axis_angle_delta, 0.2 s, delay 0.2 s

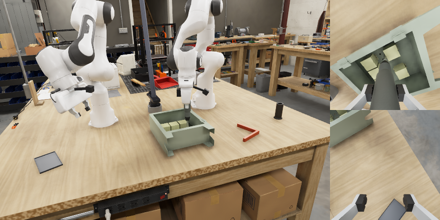R 479 -429 250, 22 37 -90, 86 -50 0, 62. L 426 73 185, -1 0 -100, 90 -44 -1, 37. Camera 1413 -333 582, -89 26 -37, 30 95 -5

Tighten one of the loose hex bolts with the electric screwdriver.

right rotation: -0.86 0.31 0.39 0.1
left position: -0.2 0.2 -0.3; rotation: -0.57 -0.81 0.14 0.6; gripper: 2.7
